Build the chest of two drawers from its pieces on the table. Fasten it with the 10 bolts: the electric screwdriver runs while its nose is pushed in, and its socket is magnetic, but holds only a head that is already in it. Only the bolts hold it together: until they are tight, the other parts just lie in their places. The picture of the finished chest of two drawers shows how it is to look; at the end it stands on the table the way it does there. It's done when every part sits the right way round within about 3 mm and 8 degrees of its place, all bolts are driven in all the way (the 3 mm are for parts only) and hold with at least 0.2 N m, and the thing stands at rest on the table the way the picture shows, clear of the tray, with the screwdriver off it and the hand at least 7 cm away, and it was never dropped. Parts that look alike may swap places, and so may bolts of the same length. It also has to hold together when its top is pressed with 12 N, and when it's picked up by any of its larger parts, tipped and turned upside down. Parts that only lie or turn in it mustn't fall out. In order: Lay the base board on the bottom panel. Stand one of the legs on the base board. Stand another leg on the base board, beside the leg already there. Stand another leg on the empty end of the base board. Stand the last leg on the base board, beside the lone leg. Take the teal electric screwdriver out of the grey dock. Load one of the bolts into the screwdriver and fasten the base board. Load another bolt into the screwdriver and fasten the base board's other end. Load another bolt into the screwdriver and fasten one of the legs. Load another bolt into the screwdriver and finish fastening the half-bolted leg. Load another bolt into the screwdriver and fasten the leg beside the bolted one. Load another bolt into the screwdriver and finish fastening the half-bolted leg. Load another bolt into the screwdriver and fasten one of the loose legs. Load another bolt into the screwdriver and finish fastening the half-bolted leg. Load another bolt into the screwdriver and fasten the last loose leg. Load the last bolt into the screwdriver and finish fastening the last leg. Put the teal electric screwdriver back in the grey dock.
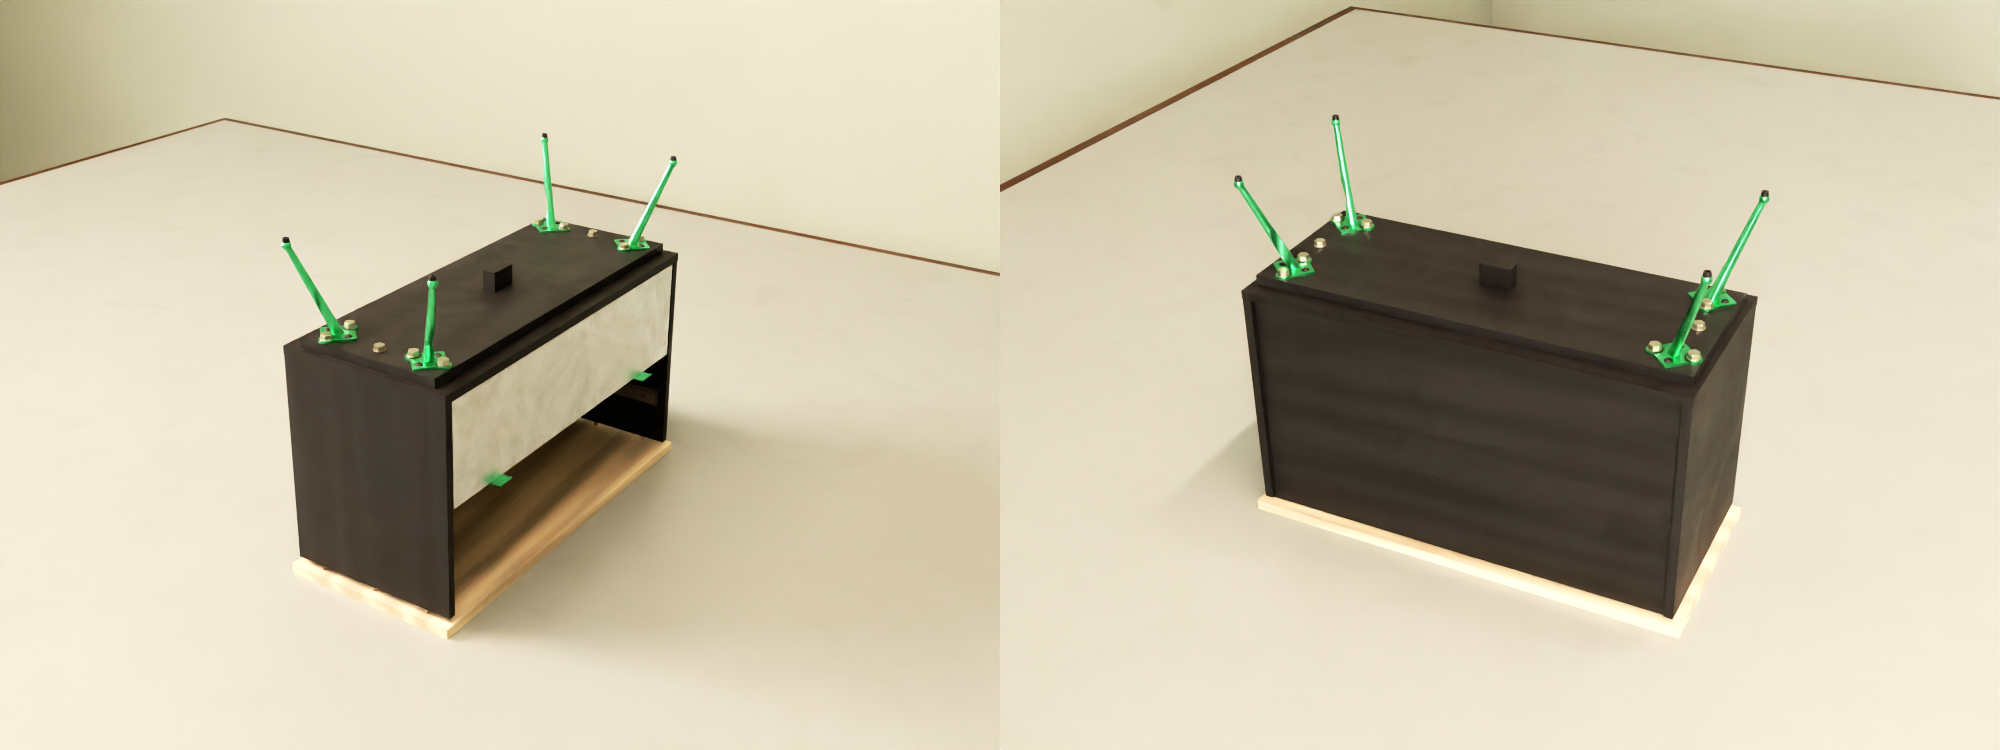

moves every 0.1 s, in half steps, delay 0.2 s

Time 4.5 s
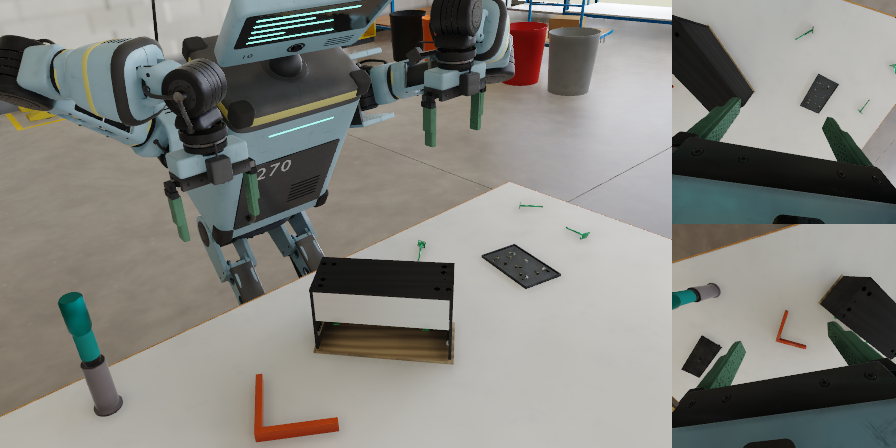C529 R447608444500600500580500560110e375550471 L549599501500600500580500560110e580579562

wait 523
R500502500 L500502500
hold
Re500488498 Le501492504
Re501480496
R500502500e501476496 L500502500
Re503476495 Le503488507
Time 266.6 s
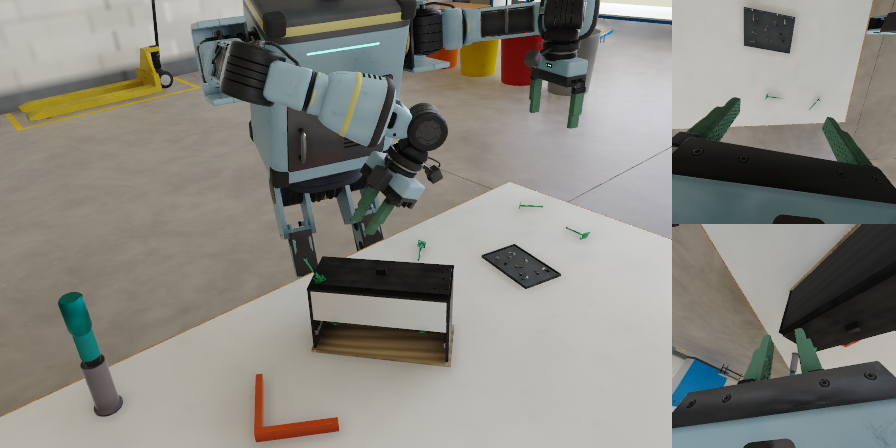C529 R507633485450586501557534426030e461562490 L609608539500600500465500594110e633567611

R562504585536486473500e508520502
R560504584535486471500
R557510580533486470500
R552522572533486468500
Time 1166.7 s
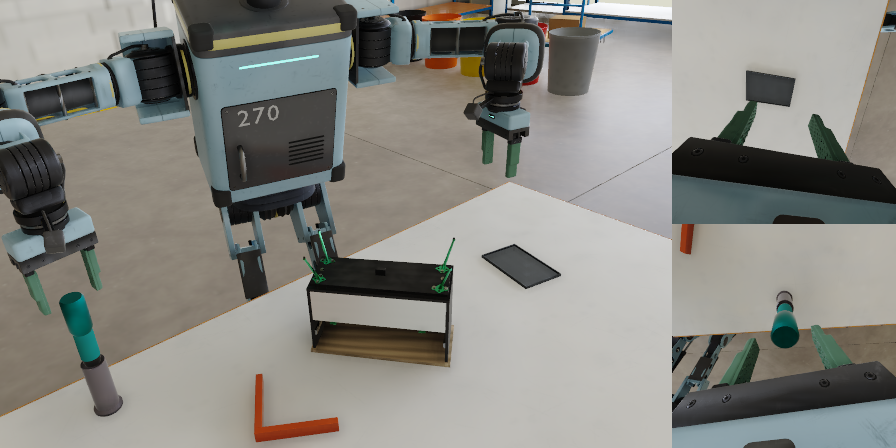C529 R389623426498600501431500428071e341568484 L576625517501600500464500593070e600574590

R498472500
R498488500
hold
hold
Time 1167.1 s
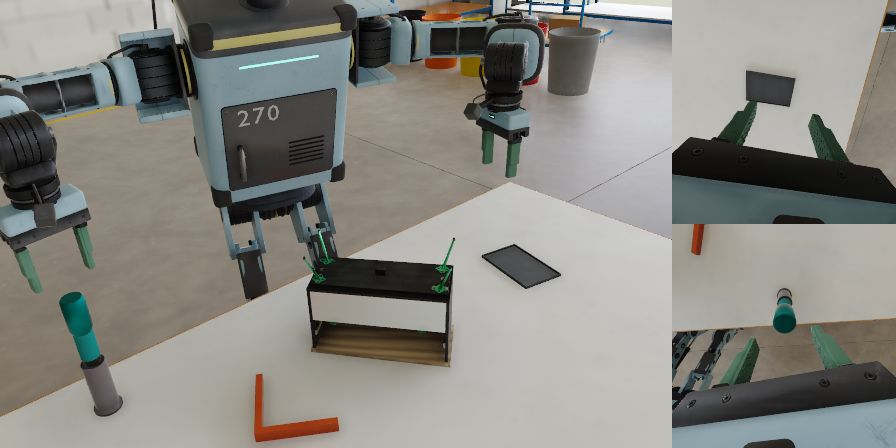C529 R389617426498600502431500428071e341566484 L576625517500600500464500593070e600574590

hold
hold
hold
hold
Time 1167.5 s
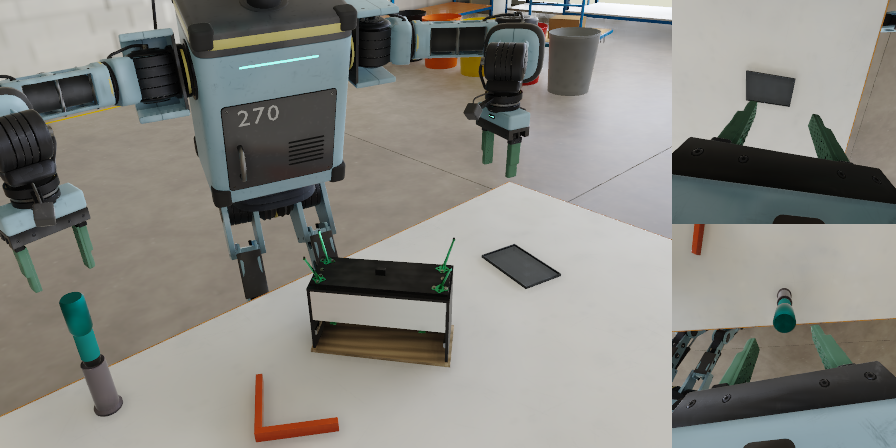C529 R389617426498600502431500428071e341566484 L576625517501600500464500593070e600574590

hold
hold
hold
hold
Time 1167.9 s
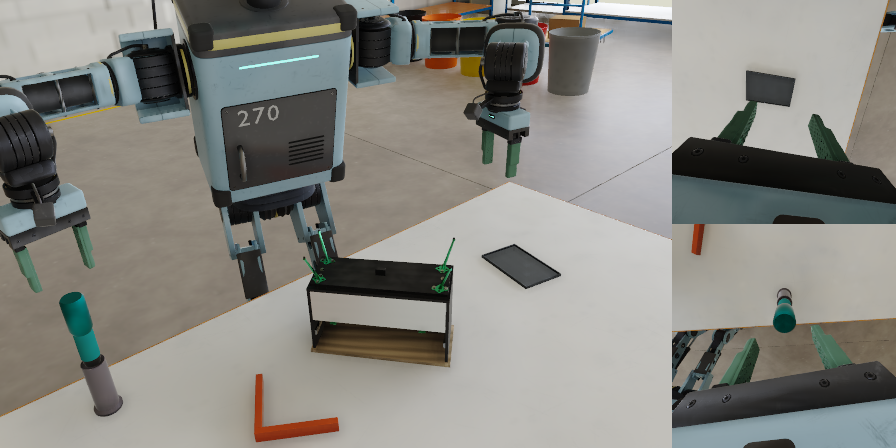C529 R389617426498600502431500428071e341566484 L576625517501600500464500593070e600574590

done
